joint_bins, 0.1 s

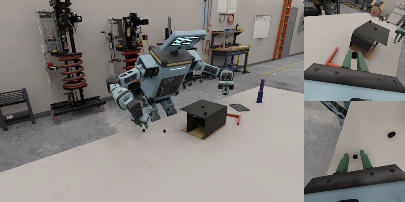R joints 80 77 -61 82 -70 93 -118, 407 -490 40, -25 44 -86, 87 49 0, 34. L joints 79 57 -55 118 -106 32 -3, 555 139 175, 54 -75 -39, -81 -58 1, 16. Torso joints 365. Base. Camera 1370 -1034 624, -79 50 -35, 55 83 -4

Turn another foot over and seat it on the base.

128 128 128 128 128 128 128 79 128 119 129 118 154 129 96 31 128 128 128 128
